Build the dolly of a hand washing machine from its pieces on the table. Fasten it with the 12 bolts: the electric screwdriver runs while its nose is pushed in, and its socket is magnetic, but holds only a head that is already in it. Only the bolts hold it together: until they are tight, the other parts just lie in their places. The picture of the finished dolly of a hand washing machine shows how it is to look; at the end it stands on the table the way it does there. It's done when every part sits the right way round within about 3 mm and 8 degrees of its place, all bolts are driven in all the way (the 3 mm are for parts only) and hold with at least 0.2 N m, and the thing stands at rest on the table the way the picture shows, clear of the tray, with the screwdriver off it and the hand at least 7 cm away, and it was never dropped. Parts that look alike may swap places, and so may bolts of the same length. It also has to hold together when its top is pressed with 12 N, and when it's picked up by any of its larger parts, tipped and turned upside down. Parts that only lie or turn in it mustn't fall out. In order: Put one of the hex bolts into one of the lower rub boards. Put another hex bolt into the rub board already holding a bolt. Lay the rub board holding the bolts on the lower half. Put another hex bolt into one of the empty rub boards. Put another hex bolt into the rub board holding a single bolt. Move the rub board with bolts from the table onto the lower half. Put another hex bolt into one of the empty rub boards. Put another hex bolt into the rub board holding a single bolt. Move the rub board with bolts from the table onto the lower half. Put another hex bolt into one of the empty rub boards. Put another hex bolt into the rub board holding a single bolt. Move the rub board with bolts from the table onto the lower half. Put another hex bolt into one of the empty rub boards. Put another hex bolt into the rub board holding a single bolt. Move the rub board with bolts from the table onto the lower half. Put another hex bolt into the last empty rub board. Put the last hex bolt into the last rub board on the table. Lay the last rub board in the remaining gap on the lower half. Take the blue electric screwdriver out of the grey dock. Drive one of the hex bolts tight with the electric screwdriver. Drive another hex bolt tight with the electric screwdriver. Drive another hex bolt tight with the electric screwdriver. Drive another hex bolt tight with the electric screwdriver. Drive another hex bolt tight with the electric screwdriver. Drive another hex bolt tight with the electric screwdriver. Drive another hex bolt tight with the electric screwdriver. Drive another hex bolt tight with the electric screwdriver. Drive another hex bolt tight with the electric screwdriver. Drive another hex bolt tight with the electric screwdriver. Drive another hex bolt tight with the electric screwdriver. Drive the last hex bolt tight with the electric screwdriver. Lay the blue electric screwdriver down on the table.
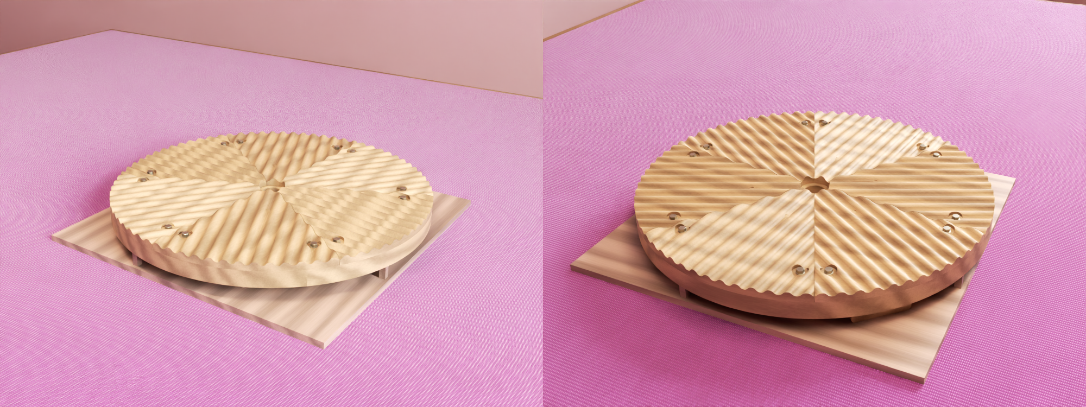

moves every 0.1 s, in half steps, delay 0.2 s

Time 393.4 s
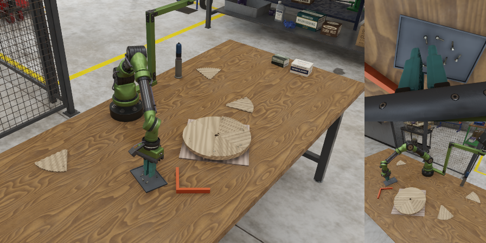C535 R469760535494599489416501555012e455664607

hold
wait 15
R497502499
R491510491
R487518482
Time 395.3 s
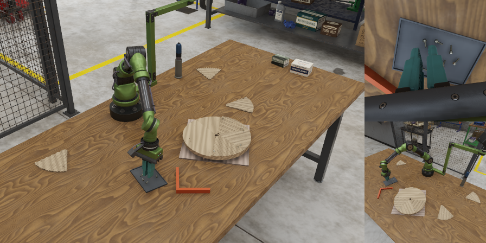C535 R469760535493599489416500554012e455664606

R485522476
R488520479
R491518486
R497516495
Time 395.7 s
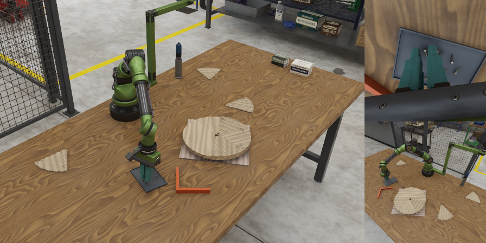C535 R466764531493599490416500554012e454669603

R499512498
R500508500
R500506500
R500506500
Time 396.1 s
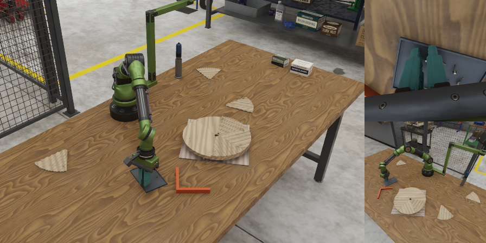C535 R465767530493599489416500554012e454670601

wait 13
R500502500500500500497
hold
hold
R500502500500500500508
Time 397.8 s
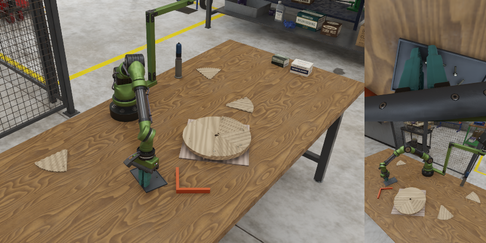C535 R465768530493599489416500554012e454670601

hold
R502502499499498498497
hold
R502502499500500500497
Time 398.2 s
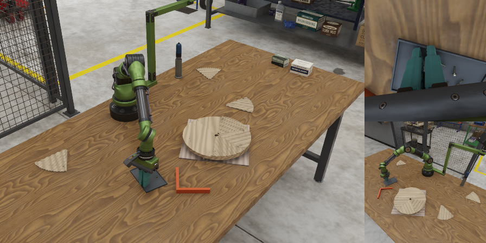C535 R465768530493599489415500553010e454670601

hold
hold
hold
hold
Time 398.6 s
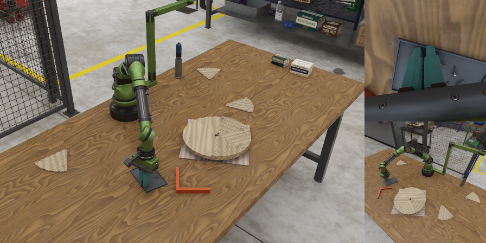C535 R465768530493599489415500553007e454670601

R500502500499500498496
R500502500499500498497
hold
hold
hold
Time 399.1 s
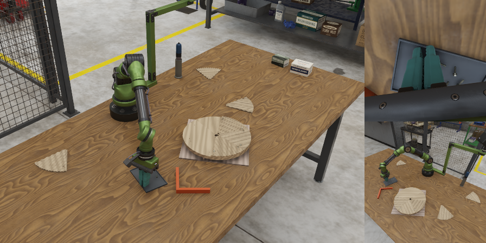C535 R465768530494599489415501553007e454670601

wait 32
R500494500
R498478501499502503500
R487470501499508507500
R470472501497518512500
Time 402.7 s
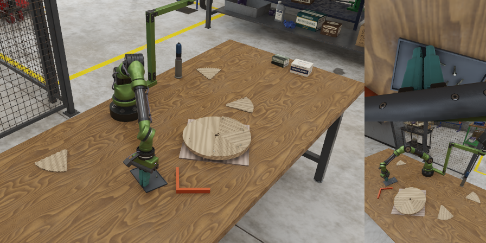C535 R465766530493599489416500554007e454669602

R450478501495524518500
R440486504494528520500
R435488503494530520500
R434490504495530522500
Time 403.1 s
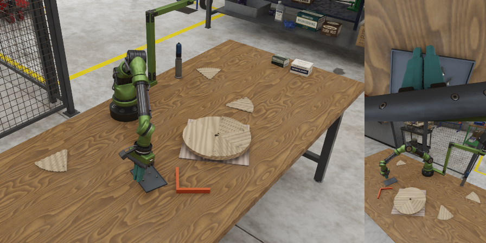C535 R456761531479597488426493567007e456667605

R433490507495530522500
R434492509495530522500
R434492509495530522500
R435492508494528525500
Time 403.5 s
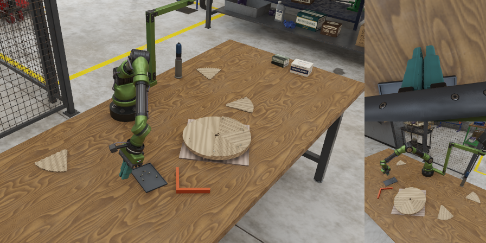C535 R441759532462592491445485582007e459668605

R434492509494528525500
R434494511493528523500
R433496511493528523500
R433496511496528524500
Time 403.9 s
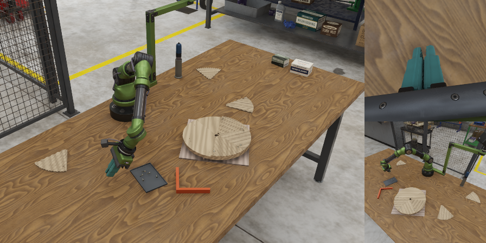C535 R427758534445584497467481593007e462671604

R434496511496528524500
R433498513494528525500
R433498513494526525500
R434498515495526527500e509544481
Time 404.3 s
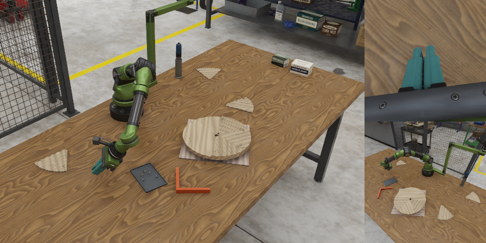C535 R413757537432573507491481598007e464678600

R435498517495526527500
R435500517495526527500
R433500518495526527500
R433500518496524528500
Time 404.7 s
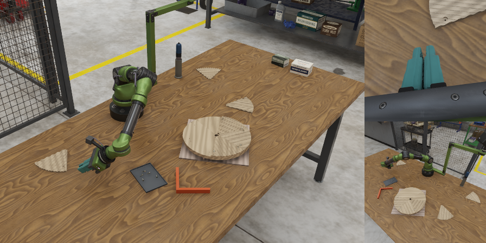C535 R398757540421558519513486598007e464687596

R435500517497524528500
R436502519497524528500
R440504519497520526500
R449504515498516523500
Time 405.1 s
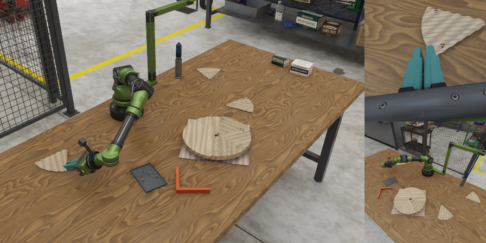C535 R384757544416542533534493594007e460699590

R459502512498514519500
R471500509498510514500
R483500506500506509500
hold
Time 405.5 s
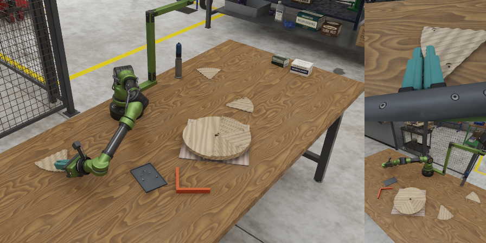C535 R375758547414530542544500590007e455707587

hold
hold
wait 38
R503502505
R507506519
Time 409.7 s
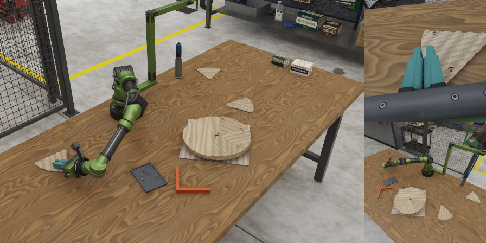C535 R374758547414529543545500589007e455708587

R513510529
R516512534
R515512533
R511512524
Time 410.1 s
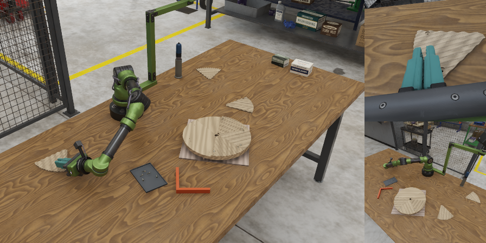C535 R377759553414529543545500589007e459706589

R505510511
R502508504
R500508500
R500506500
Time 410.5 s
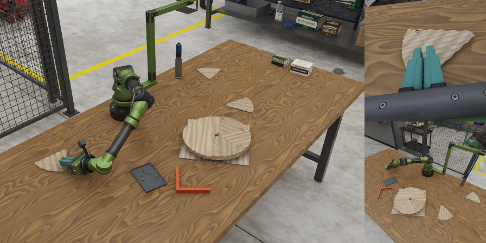C535 R378762556414529543545500589007e462705590

R500504500
R500504500
hold
hold
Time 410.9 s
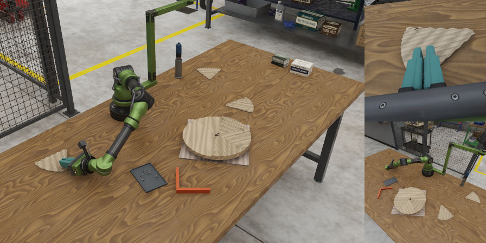C535 R378763556414529543545500589007e462706589

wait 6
R500502500
R500504500
hold
R500502500500500500507
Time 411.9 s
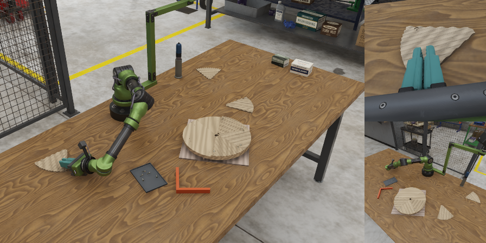C535 R378763556414529543545500589007e461707589

hold
hold
hold
hold
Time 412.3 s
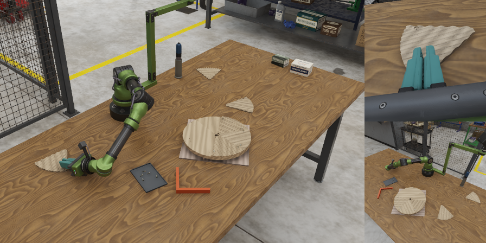C535 R378763556414529543545500589014e461707589

hold
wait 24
R500498500
R500488500497500499500
R502474499495502498503
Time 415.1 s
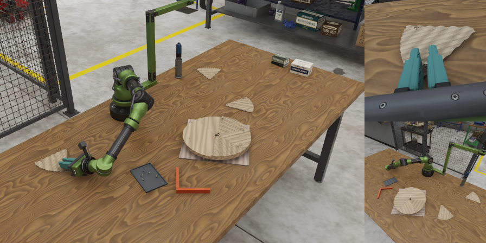C535 R378763556414529543545500589014e461707589

R512474497486504498500
R523482494474504497500
R532490492467506495500e521470517
R537494489464508494495
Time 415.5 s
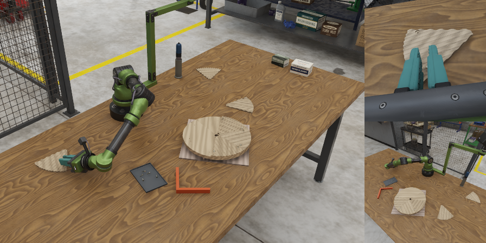C535 R381759555416535541547509588017e463700591

R539496489464508493500
R541498488465510492500
R542498487465512492505
R544498486467512491514
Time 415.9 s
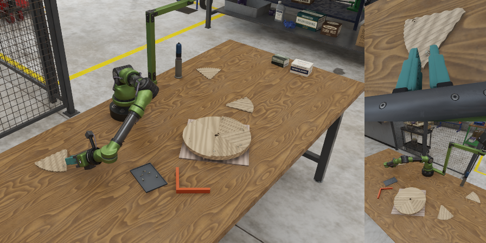C535 R389758553420549535553530579012e467694594

R543496489466514489500
R543496489468516488500
R543498489468516488500
R546500490470518487497
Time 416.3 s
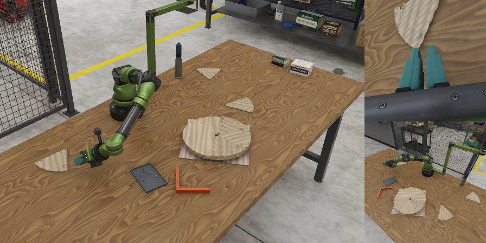C535 R398757550428563529563543564015e469688598

R546500490472520487500
R546500490472520487500
R549500491472522487500
R549502491475524485500
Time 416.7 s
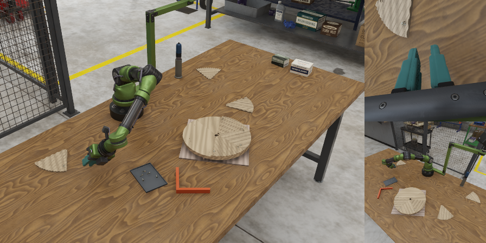C535 R408757548438575523575549544012e470683601

R549502491477524484500
R549502491477524484500
R549502493479526483500
R549502493481528482500e503492507
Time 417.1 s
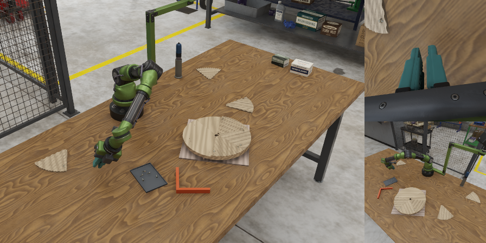C535 R419757545451585519587546520012e470679603

R551502492483528482500
R551502492485530483500
R549502493487530482500
R550504494489530481500
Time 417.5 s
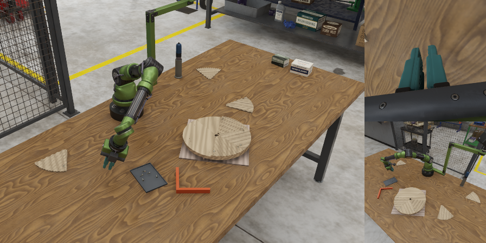C535 R430757544466593516593535495012e471677605

R550506494492532482500
R553506495493532481500
R553506495494532483500
R554504497496532482500
